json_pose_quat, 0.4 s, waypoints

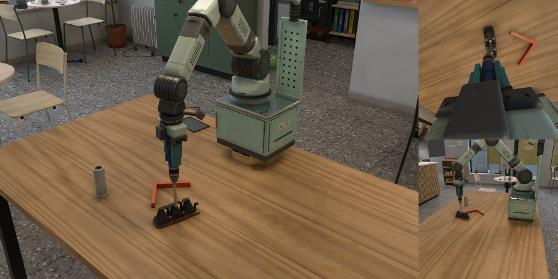R 509 84 224, 2 -1 -100, -24 -97 0, 31. Camera 1294 986 883, -65 -62 -45, -69 73 -1
{"arm": {"position": [0.509, 0.084, 0.224], "rotation": [0.002, 0.993, -0.120, 0.012], "gripper": 0.031}}

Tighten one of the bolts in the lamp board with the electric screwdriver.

{"arm": {"position": [0.509, 0.084, 0.225], "gripper": 0.000}}
